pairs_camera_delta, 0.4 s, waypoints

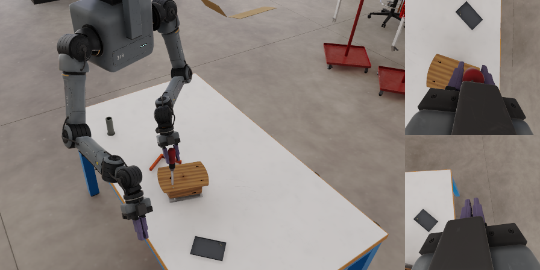R -205 346 1332, 21 98 5, -80 20 -57, 8. L -136 111 1761, 18 96 22, -92 25 -31, 39. Base. Camera 2277, 3 -77 -64

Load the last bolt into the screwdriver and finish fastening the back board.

R: position x=+0 y=+0 z=+0 grip=+1 | L: position x=+1 y=-19 z=-16 grip=-39 | base forward=+0 left=+0 turn_left=+0.0
